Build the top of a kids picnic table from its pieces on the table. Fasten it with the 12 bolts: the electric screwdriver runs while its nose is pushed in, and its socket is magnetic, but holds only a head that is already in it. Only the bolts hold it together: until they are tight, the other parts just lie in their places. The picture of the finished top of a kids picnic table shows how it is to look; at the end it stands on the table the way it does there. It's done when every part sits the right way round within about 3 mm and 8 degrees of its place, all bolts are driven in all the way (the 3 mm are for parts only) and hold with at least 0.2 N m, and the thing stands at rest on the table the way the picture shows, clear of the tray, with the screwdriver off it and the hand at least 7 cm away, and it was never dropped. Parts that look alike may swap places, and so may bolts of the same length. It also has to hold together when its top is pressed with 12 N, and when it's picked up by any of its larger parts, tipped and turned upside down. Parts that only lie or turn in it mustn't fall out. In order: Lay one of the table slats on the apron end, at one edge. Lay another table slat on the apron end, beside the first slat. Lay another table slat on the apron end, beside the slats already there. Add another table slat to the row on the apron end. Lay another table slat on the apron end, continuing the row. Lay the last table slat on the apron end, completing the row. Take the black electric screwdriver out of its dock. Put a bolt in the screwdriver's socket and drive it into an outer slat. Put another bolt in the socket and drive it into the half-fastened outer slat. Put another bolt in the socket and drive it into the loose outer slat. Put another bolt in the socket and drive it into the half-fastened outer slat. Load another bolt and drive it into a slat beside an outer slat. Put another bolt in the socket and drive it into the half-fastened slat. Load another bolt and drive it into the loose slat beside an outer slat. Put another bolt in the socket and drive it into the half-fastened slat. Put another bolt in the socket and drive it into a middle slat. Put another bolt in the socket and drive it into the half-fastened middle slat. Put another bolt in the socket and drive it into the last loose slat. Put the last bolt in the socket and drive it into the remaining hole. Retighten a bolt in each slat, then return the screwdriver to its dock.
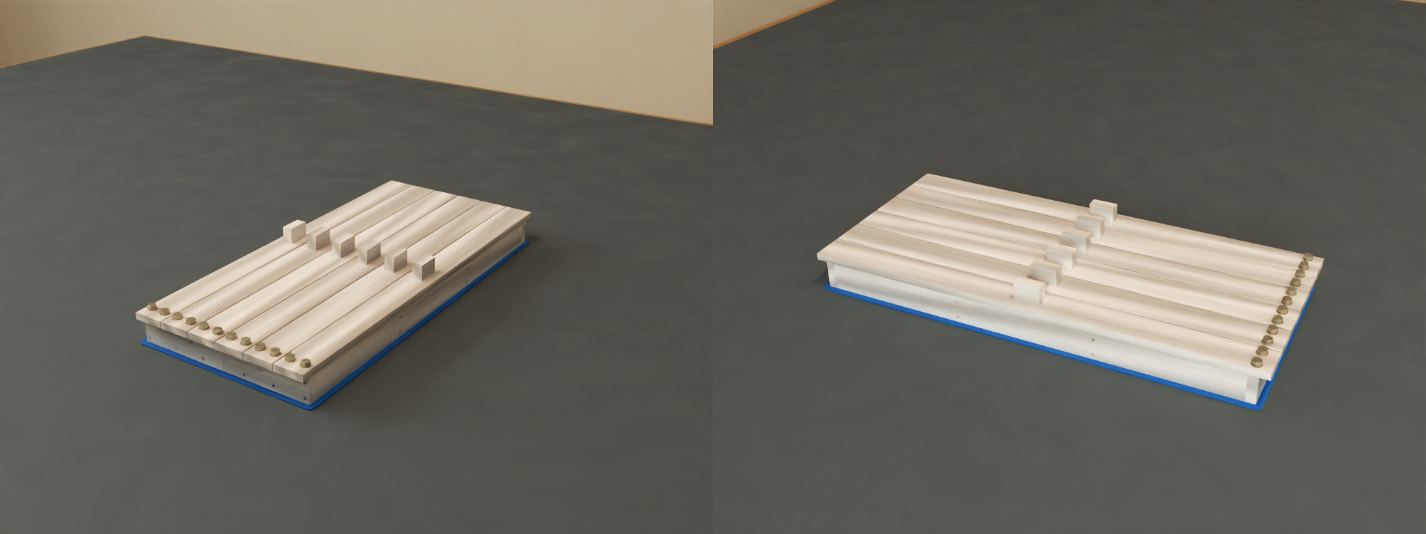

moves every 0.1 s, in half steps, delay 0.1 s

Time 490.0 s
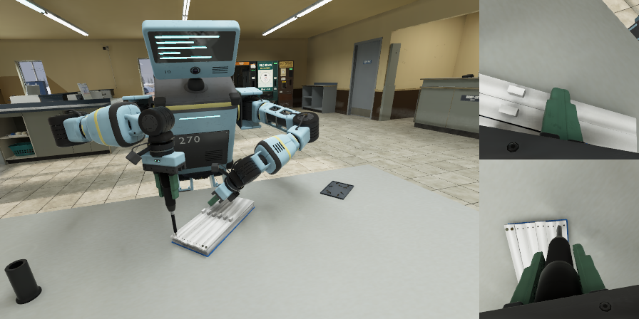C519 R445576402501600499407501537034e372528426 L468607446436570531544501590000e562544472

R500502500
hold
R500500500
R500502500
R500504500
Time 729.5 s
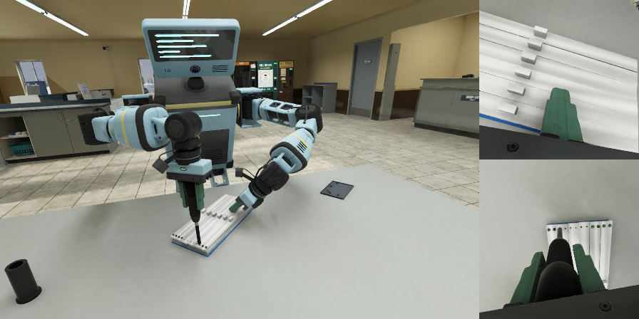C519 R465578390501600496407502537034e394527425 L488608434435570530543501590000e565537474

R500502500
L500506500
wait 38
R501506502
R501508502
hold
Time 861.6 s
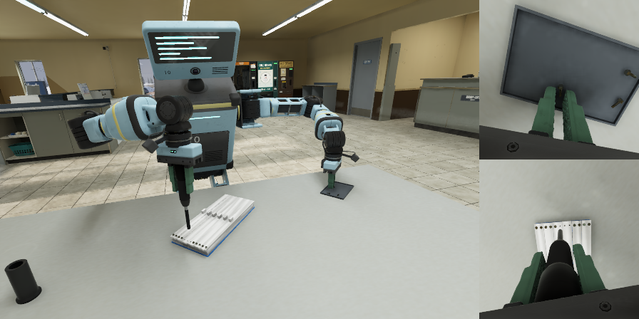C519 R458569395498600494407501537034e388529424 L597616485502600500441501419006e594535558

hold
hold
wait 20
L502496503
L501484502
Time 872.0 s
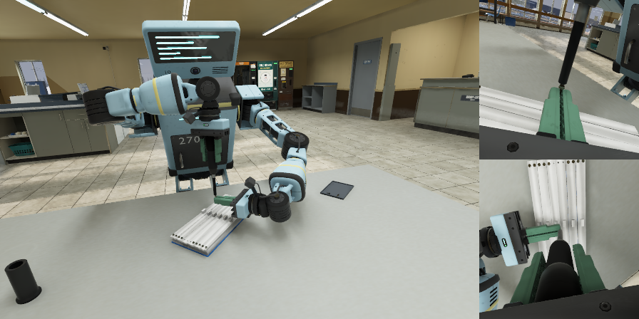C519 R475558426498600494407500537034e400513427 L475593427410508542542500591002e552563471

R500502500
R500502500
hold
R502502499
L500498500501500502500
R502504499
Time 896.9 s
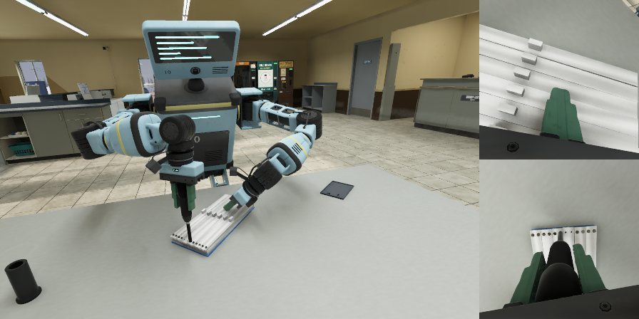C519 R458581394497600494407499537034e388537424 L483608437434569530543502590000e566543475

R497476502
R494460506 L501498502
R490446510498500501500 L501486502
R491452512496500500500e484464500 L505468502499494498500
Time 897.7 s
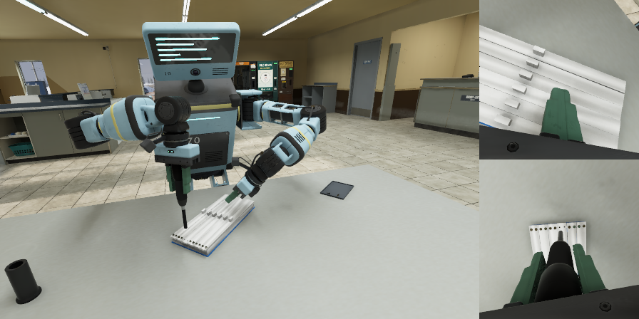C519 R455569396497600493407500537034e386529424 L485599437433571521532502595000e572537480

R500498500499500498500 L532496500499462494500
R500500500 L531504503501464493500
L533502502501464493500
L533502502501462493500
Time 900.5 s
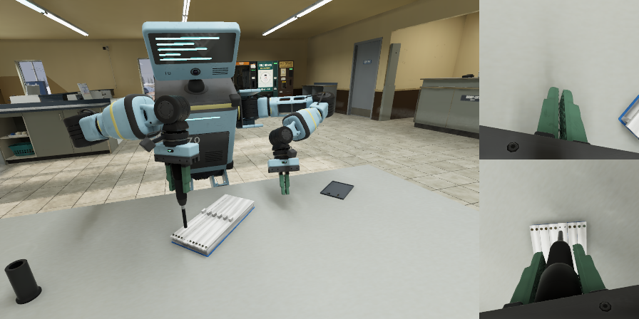C519 R455568396497600493407500537034e385528424 L540601446503591459400501495004e593528517

L535502510507464501500
L535502510507462501500
L536504512507462501500
L534502511506464503500
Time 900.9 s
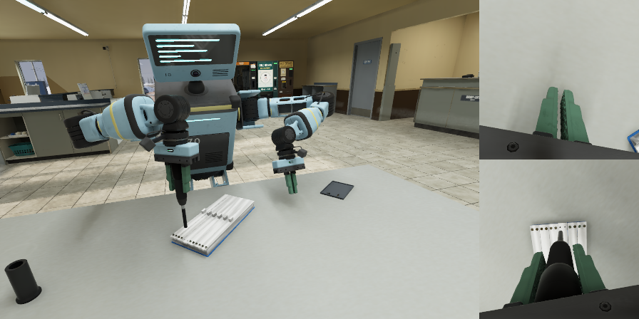C519 R455568396497600492407500537034e385529424 L547602448513593466405501467006e594528518

L535502513506464503500e501496506
L535502513506464503500
L534502511506464503500
L532504512506462503500
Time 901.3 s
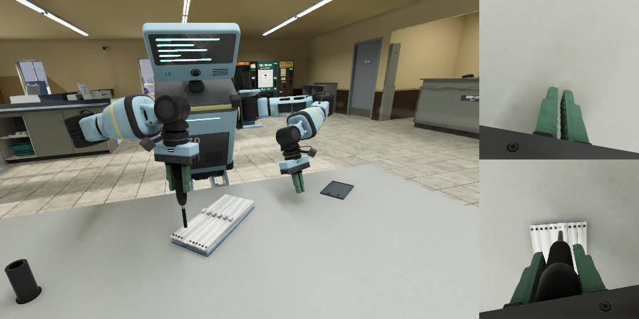C519 R455568396497600492407500537034e385529424 L555602450519595475418501443006e594528519

L532502512505462504500
L534500511505464504500
L534500511505464504500
L532502512503464505500e501496511
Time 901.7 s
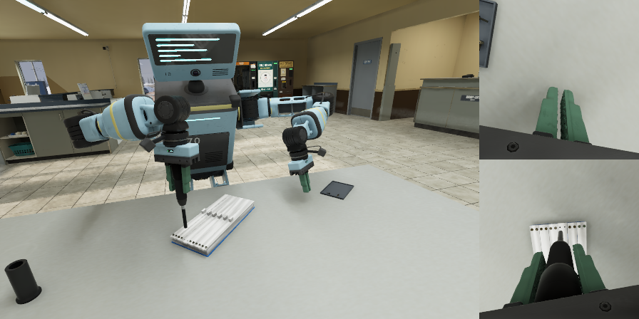C519 R455569396497600493407500537034e385529424 L562603453522596485437502422006e594529521

L530502513503462505500
L530502513503462505503
L530504513504464507500
L531500510501464506500
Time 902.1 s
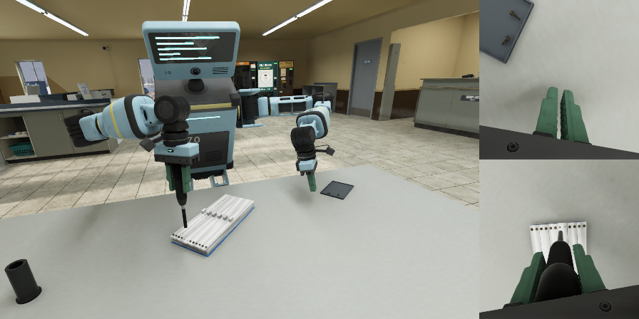C519 R455569396497600493407500537034e385528424 L569603456521598493461502408007e595529524

L531500510501464506500
L531500510501464506500
L531500510501462506500
L531502510501462506500
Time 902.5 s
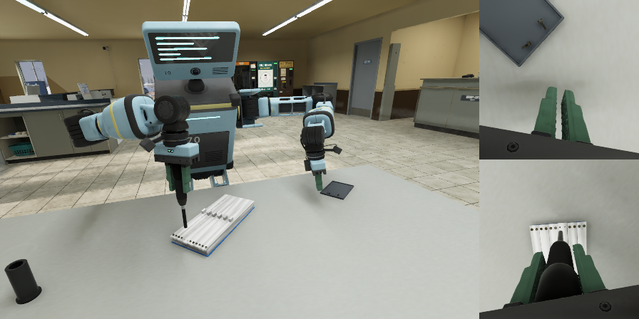C519 R455569396497600493407500537034e385528424 L576603458516599500487502401008e595530527

L531502510501464506500
L531502510499464507500
L530500508499462507500e502496515
L530500508498464505500
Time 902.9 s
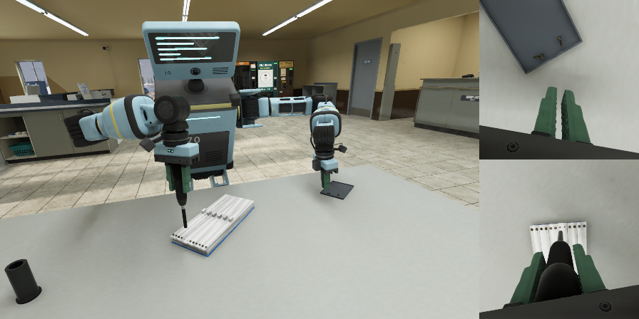C519 R455569396497600493407500537034e385528424 L582604460511599504516502401008e596530530

L529500507497464506500
L530504508497464506500
L530502508497464506500
L528508509498464505500
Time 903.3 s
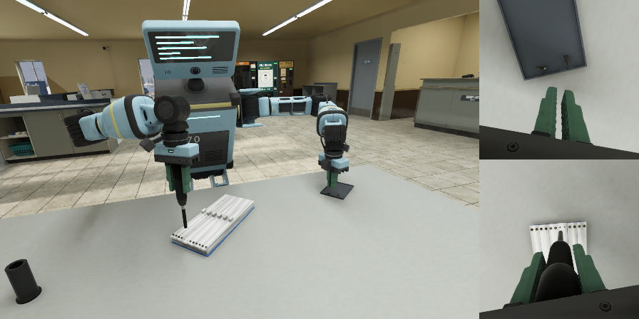C519 R455569396497600493407500537034e385528424 L589604462504600504542502409008e596530534

L528520509497466504500
L522528506497476502500
L511528503497486502500
L503520501
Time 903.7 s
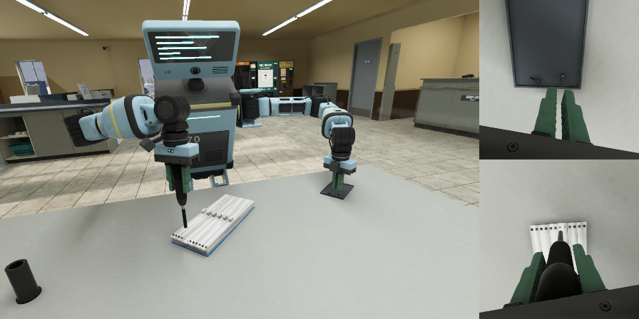C519 R455569396497600493407500537034e385528424 L595607463500600503562502422008e596532536

L500510500
hold
hold
hold
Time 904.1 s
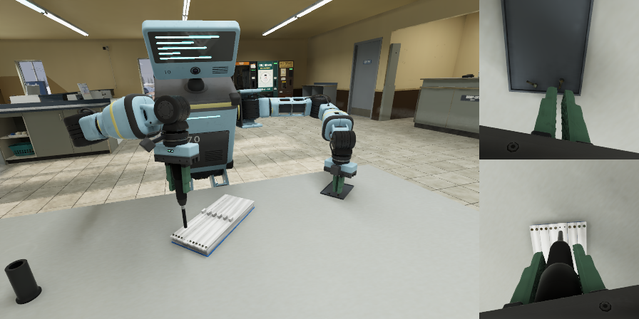C519 R455569396497600493407500537034e385528424 L595610463500600502564502423008e596532536

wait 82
L501502502499500503500
L504504503497500504500
L505508504495502507500
L505514504491504512500
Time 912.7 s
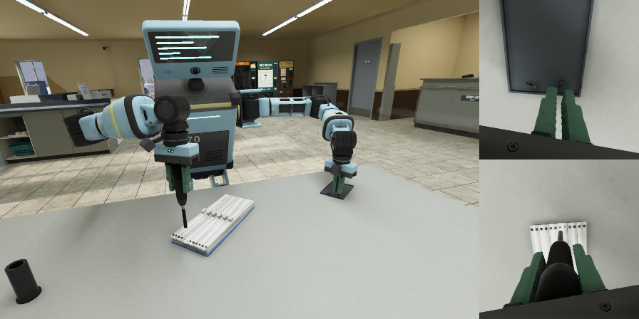C519 R455569396497600493407500537034e385528424 L595611464498600501564502423008e596532536

L505516504489502513500
L505512504
L501508502497502504500
L500506500
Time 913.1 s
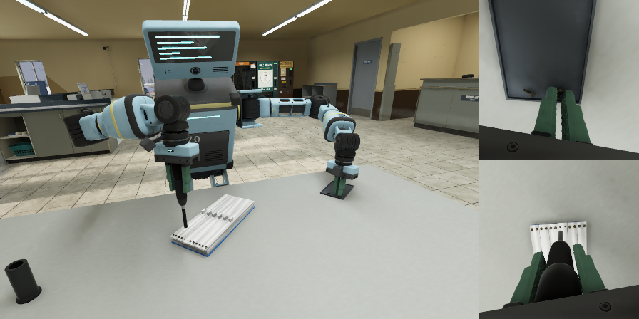C519 R455568396497600493407500537034e385528424 L596614464491599495562502422008e596533539

L500506500
L500504500
L500504500
L500502500500498500503
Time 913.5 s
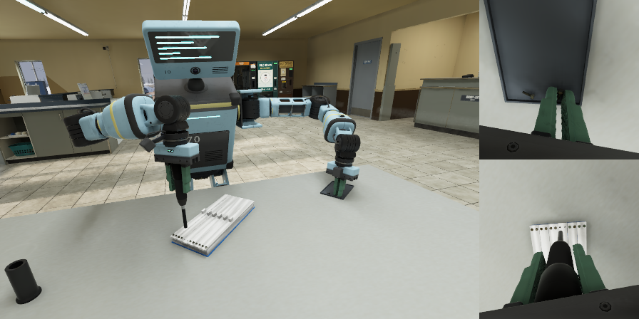C519 R455569396497600493407500537034e385528424 L596615464490599495562503421008e596534539

L500502500500500500503
L500500500500500500497
hold
hold
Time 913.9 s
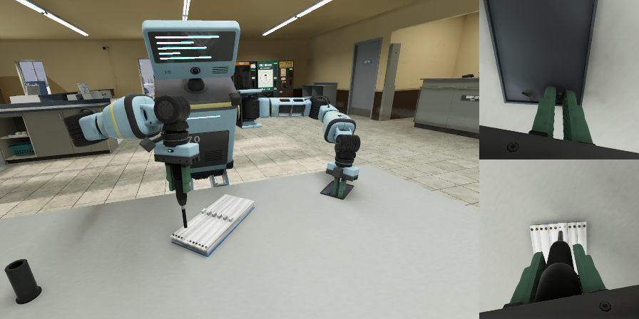C519 R455569396497600493407500537034e385528424 L596615464490599495562503422011e596534539

hold
hold
hold
hold
L502500503500500500497
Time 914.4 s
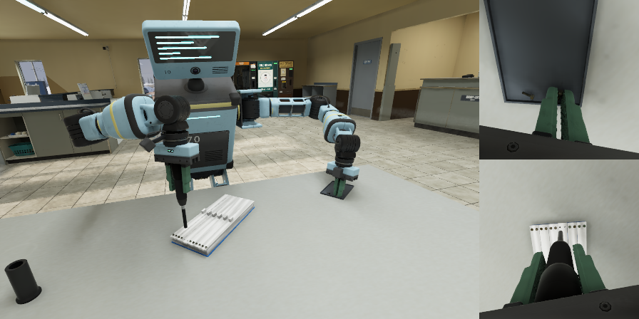C519 R455569396497600493407500537034e385528424 L596615464490599495562503422007e596534539

L503500505
L506500506
L507500508
L507500508
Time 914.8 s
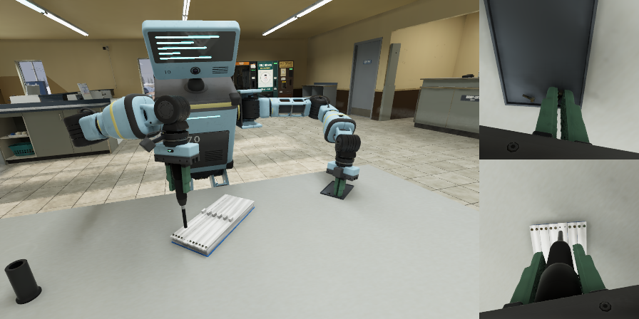C519 R455569396497600493407500537034e385528424 L597615465490599495562503422006e596534540

L506500506500500500504
hold
L501500502
L500498500501500497500
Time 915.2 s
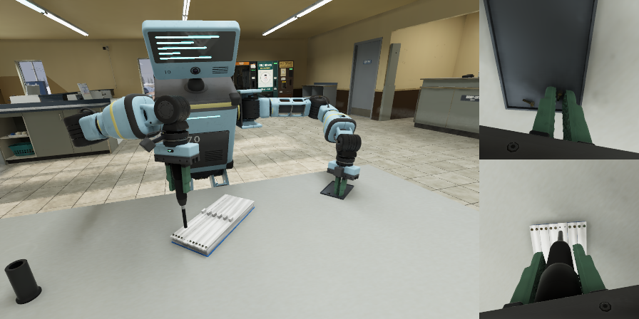C519 R455569396497600493407500537034e385528424 L598615466490599495562503422010e596534541

L497498499503500494500
L495496496507500492500
L495494496509500488500
L495492496508500489500
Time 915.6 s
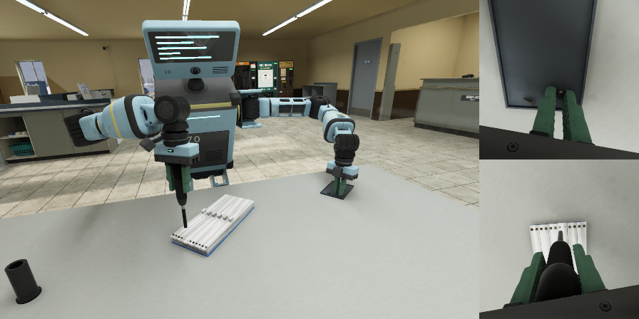C519 R455568396497600493407500537034e385528424 L597614466495600499562502422010e596534540

L496494497505500493500
hold
L500500500502500499500
L500500500
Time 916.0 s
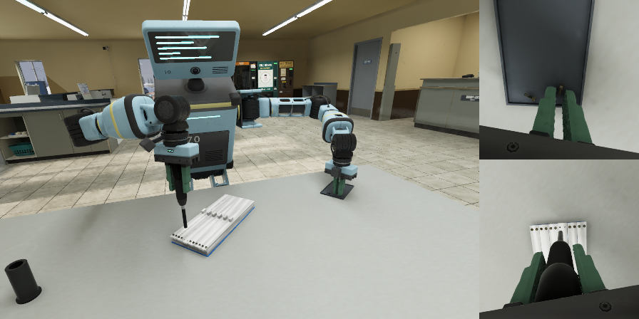C519 R455569396497600493407500537034e385528424 L597614465500600502563502422010e596533537

hold
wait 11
L500500500500496500500
L500500500500490500504
L499502498500480500500
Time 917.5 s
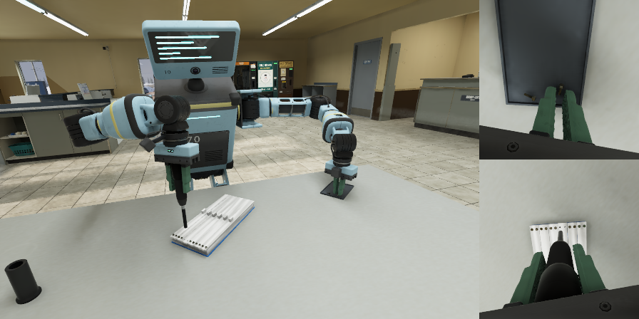C519 R455569396497600493407500537034e385528424 L597614465499600503564502423011e596533537

L499502498500474500497
L499504498500478500500
L499506498500486500500
L500506500500492500500
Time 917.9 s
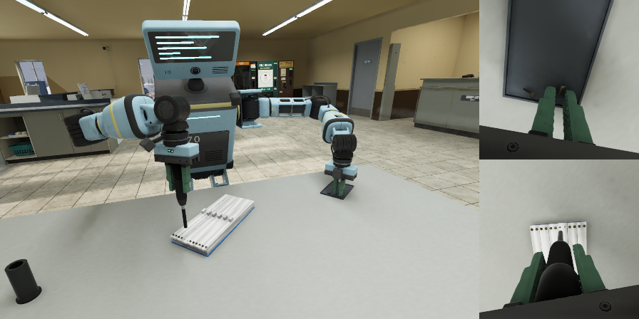C519 R455569396497600493407500537034e385528424 L597614465499600502575502434011e596533537

L500506500
L500506500
L500506500
hold
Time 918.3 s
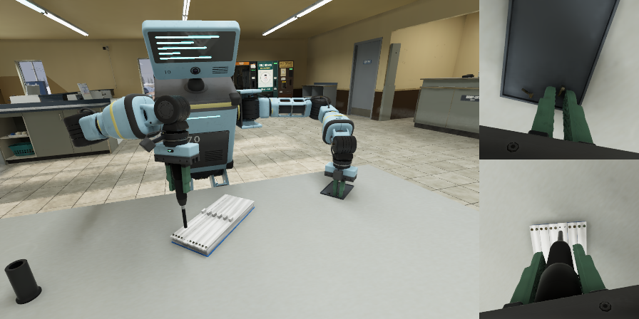C519 R455568396497600493407500537034e385528424 L597616465499600502577502436011e596534536

L500502500500500500489
hold
hold
hold
hold
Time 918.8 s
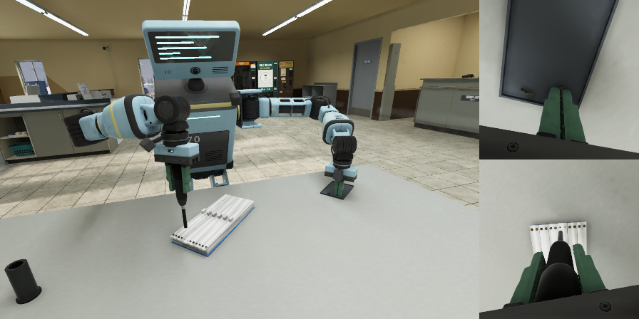C519 R455569396497600493407500537034e385528424 L597616465499600502577502436001e596534536

hold
hold
hold
hold
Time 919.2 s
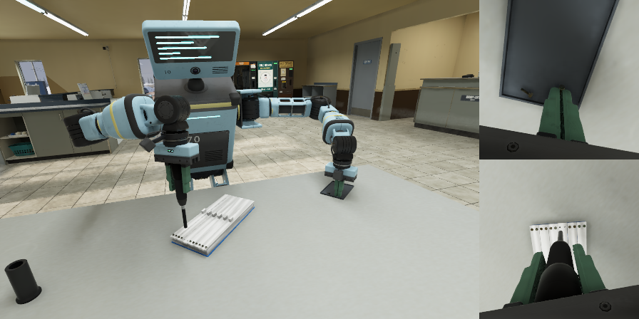C519 R455569396497600493407500537034e385528424 L597616465499600502577502436002e596534536

hold
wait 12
L498498501
L498488501500502500500
L497472499500506500500
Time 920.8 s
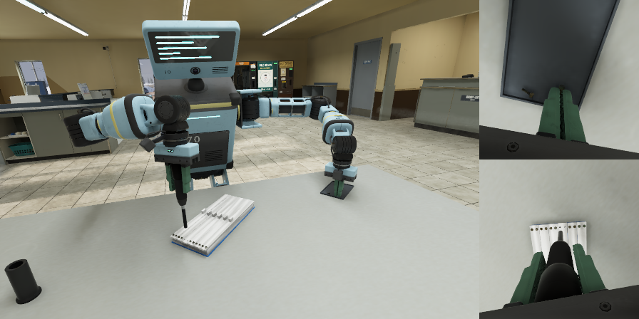C519 R455569396497600493407500537034e385528424 L596615465499600502577502436002e596534536

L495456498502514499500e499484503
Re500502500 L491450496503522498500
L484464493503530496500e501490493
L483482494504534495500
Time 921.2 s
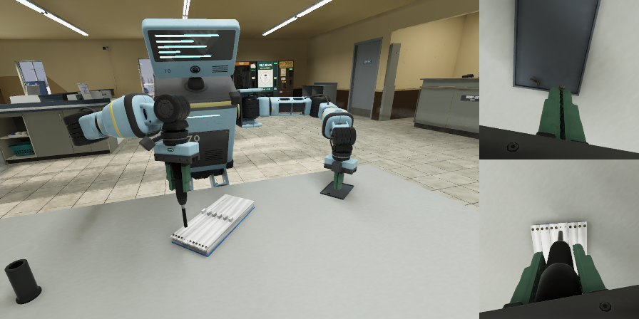C519 R455569396497600493407500537034e385527425 L595607464501600504568502427002e596532537

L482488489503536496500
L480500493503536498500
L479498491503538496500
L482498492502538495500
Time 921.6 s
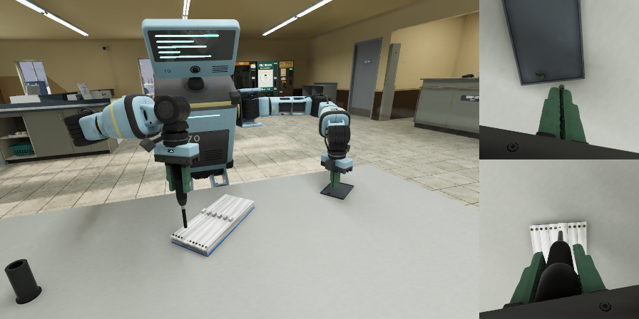C519 R455569396497600493407500537034e385528425 L591604462505600505546502411002e596531534

L482498492502536495500
L481500490502536495500
L481500490501536497500e500492488
L482498492500538496500
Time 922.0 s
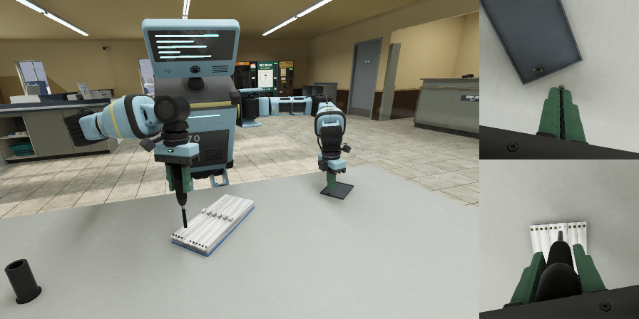C519 R455568396497600493407500537034e385527425 L587604460510599504520502402002e596531532

L483496491500538496500
L481498490500536496500
L482500489500536496500
L481500490500536496500
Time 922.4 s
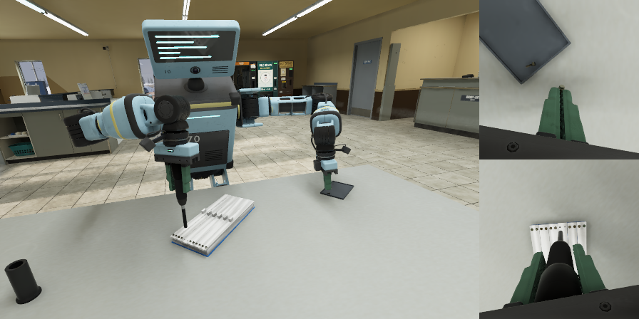C519 R455568396497600492407500537034e385528424 L583604458514599501492502400002e596530530

L481498490500536496500
L481498490497536495500
L481498487497536495500
L480498488498536497500
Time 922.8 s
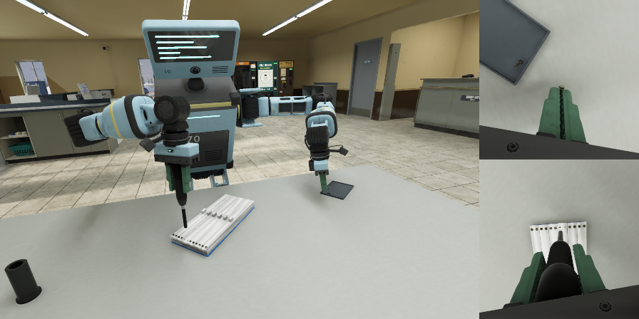C519 R455568396497600493407500537034e385528424 L578604456518598495465502406002e596530529

L480498488498538497500e499492494
L479500491498538497500
L480498488495536496500
L481500490496536497500
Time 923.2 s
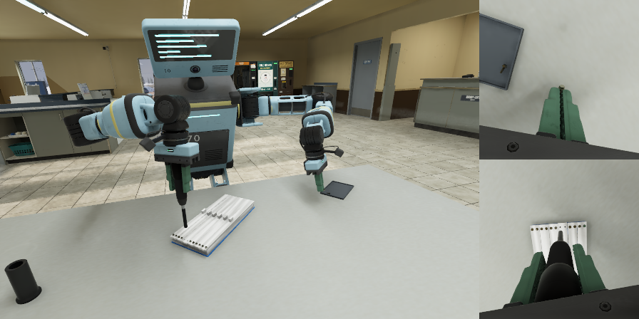C519 R455568396497600493407500537034e385527425 L574603454518598489440502420002e595529527

L480498488496536497500
L478498489496536497500
L478498489495536496500
L478498489495536496500
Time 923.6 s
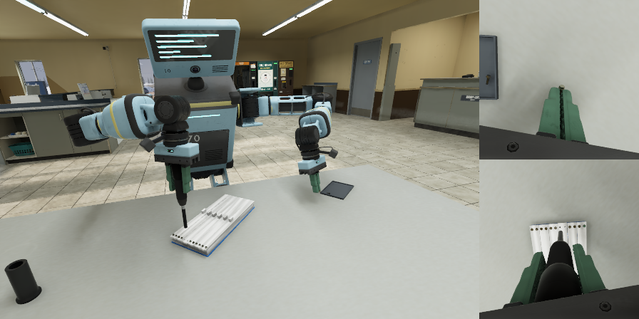C519 R455569396497600493407500537034e385527425 L569603451516597481420502439002e595529527

L477498488494538497500
L477498488495536498500
L475498489495536498500
L474498487492536498500e500494500
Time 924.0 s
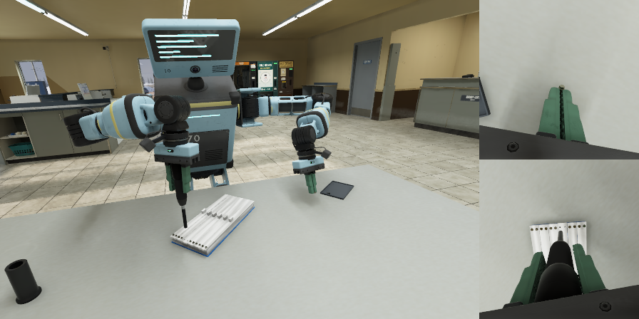C519 R455568396497600493407500537034e385527425 L565602448512596473407502463002e595530528

L474498487492536498500
L473498488493536499500
L470498487491536500500
L472498486491536500500
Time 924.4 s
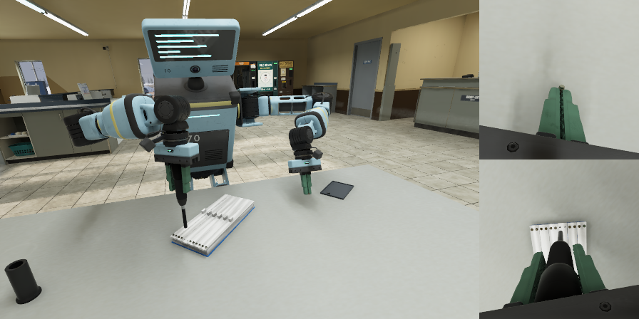C519 R455569396497600493407500537034e385527425 L559602446505594465400502490002e595529528

L472498486491536500500
L470498487489536501500
L468496488489536501500
L468496488490536503500
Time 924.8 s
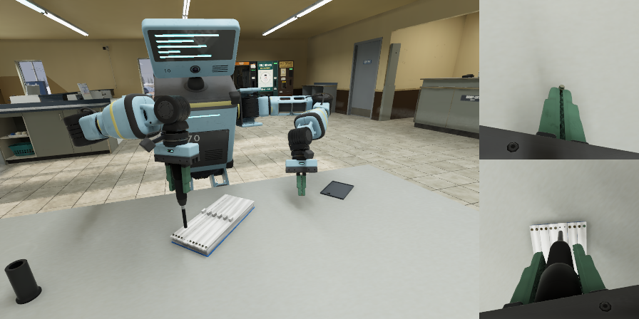C519 R455569396497600493407500537034e385527425 L552602443494591458402502518002e595530528

L467498486489536504500
L467498486489534504500
L467498486490534506500e500496491
L465496487488534507500
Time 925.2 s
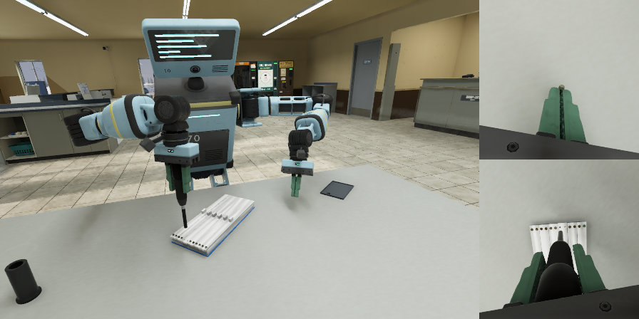C519 R455568396497600493407500537034e385527425 L545601440480587454410502543002e595531527

L465496487488534507500
L464496488489534509500
L461496488490536510500
L461496488490534510500
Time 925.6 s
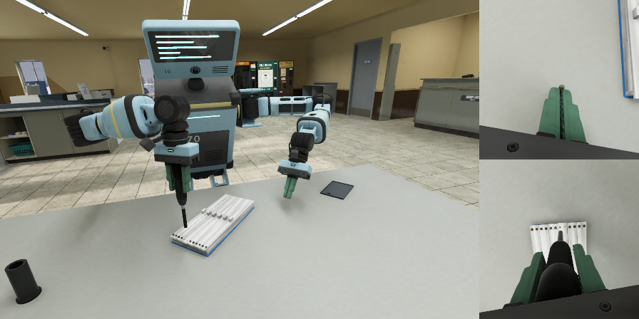C519 R455568396497600492407500537034e385528424 L537600437463581455424502564002e595531525

L460494486490534510500
L460494486489534513500
L461494488490534515500
L460496490490534515500
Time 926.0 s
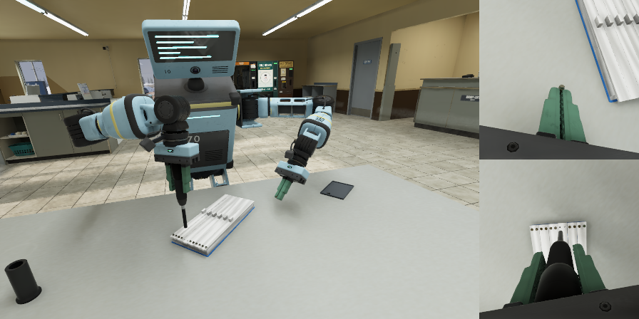C519 R455568396497600493407500537034e385528424 L528599434445574460442501582002e594532520

L457496490490534515500
L456496488493534516500
L456494488494532517500
L457494490495532519500e484526459
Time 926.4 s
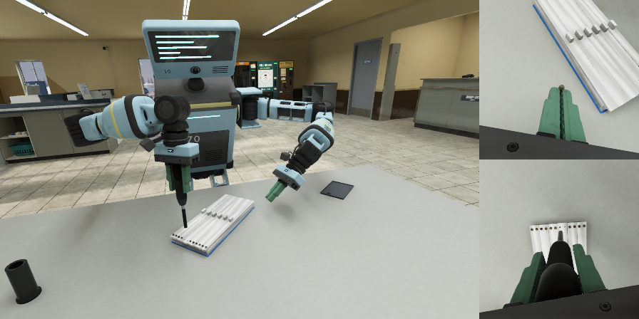C519 R455568396497600492407500537034e385528424 L519598431429564472464501593002e592538513

L457494490495532519500
L456494491496532521500
L456492491496530521500
R502498503 L456494491498530522500
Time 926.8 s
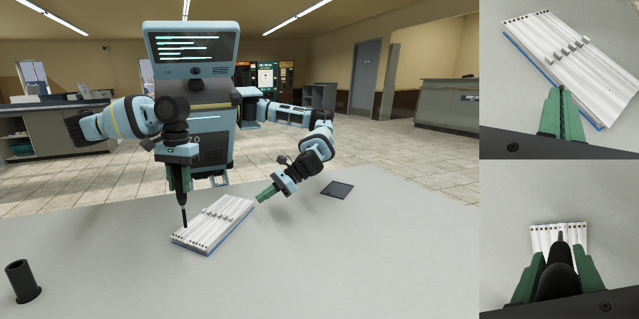C519 R455568396497600492407500537034e385528424 L510597429415552489487501599002e588544504

R506494510 L455492489501530522500
R514488520 L456492488501528522500
R523480537e512470500 L455492489501528522500
R535472554 L455494489504528523500e443530440
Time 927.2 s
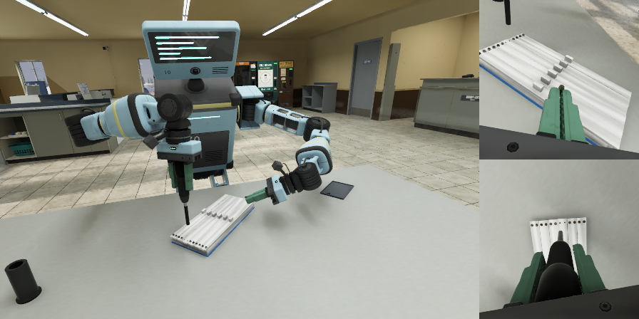C519 R457567399497600493407500537034e386528424 L500595426407537508509501600002e579552492

R544464565 L456494491507528524500
R549460571e538456506 L455488489505528525500
R549468575e541456507 L445498496508528523500
R548462574 L440494499507524521500
